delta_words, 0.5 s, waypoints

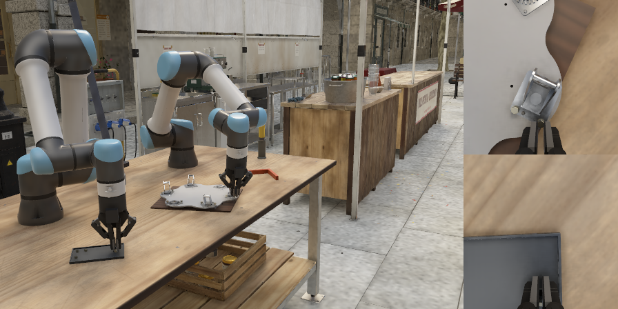R -343 542 1249, -1 100 3, 98 0 18, 3. L 4 524 1671, -6 97 22, 97 0 25, 6. Camera 576, 0 23 97, 100 2 0

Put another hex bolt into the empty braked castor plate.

R right 1 up 22 away 1 tipaway 1 cw 1 close 3 L down 1 close 6
